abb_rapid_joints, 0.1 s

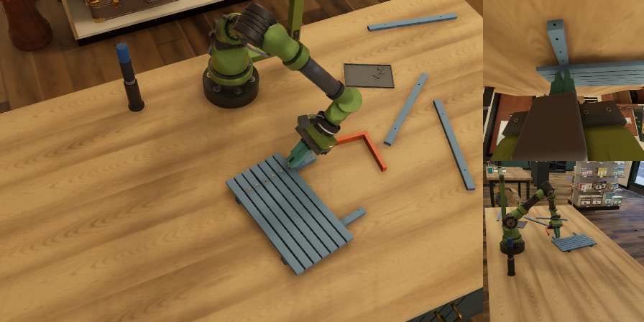R joints 12 44 48 114 -94 96 -59, 348 38 48, 3 -62 -78, 97 20 -12, 6. Camera 1026 -385 1171, -53 22 -82, 38 92 -1
MoveAbsJ [11.7,43.6,48.1,114.4,-93.7,95.8,-59.0], vmax, fine, tool0;
g_MoveTo 5.8;

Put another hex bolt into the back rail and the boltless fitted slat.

MoveAbsJ [11.7,43.8,48.0,114.1,-93.5,95.8,-59.4], vmax, fine, tool0;
g_MoveTo 0.0;
